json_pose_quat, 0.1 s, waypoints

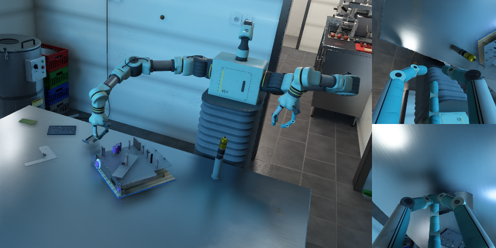R 474 -596 45, 0 0 -100, 58 -82 0, 0, tips 0 -5 143, 3 -1 142, -6 5 144. L 387 274 343, 0 -24 -97, 83 -55 13, 34, tips 0 27 146, 21 -12 146, -21 -12 145. Base. Camera 1908 308 1025, -85 -26 -46, -34 93 11
{"right": {"position": [0.474, -0.596, 0.045], "rotation": [0.002, -0.953, -0.303, -0.001], "gripper": 0.000, "thumb": [0.000, -0.005, 0.143], "index": [0.003, -0.001, 0.142], "middle": [-0.006, 0.005, 0.144]}, "left": {"position": [0.387, 0.274, 0.343], "rotation": [0.104, 0.877, 0.465, -0.056], "gripper": 0.034, "thumb": [0.000, 0.027, 0.146], "index": [0.021, -0.012, 0.146], "middle": [-0.021, -0.012, 0.145]}, "base": [0.000, 0.000, 0.000]}

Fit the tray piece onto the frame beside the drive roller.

{"right": {"position": [0.476, -0.518, 0.106], "rotation": [0.044, -0.991, -0.125, -0.004], "thumb": [0.000, 0.004, 0.138], "index": [-0.009, -0.005, 0.134], "middle": [0.008, -0.005, 0.133]}, "left": {"position": [0.427, 0.147, 0.318], "rotation": [0.277, 0.938, 0.198, -0.058], "gripper": 0.042, "thumb": [0.000, 0.029, 0.147], "index": [0.025, -0.015, 0.147], "middle": [-0.026, -0.014, 0.147]}, "base": [0.000, 0.000, -0.001]}
